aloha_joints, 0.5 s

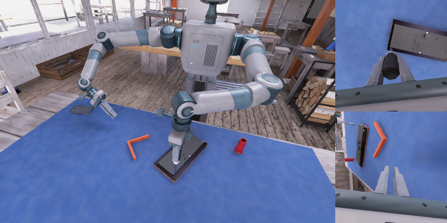R joints 56 82 -90 87 -32 57 -20, 469 -463 88, 14 76 -63, -10 -62 -78, 14. L joints 83 8 -86 67 -97 90 -35, 705 -3 179, 0 0 -100, -100 6 0, 32. Torso joints 739. Base. Camera 1121 57 726, -77 -20 -61, -29 96 4
[1.450, 0.143, -1.502, 1.166, -1.702, 1.567, -0.614, 0.25, 0.982, 1.426, -1.569, 1.526, -0.563, 0.997, -0.345, 0.11, 0.739, 0.000, 0.000, 0.000]

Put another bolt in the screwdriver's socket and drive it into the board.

[1.447, 0.144, -1.503, 1.167, -1.706, 1.562, -0.613, 0.17, 1.091, 1.510, -1.590, 1.461, -0.942, 1.077, 0.620, 0.11, 0.739, 0.000, 0.000, 0.000]
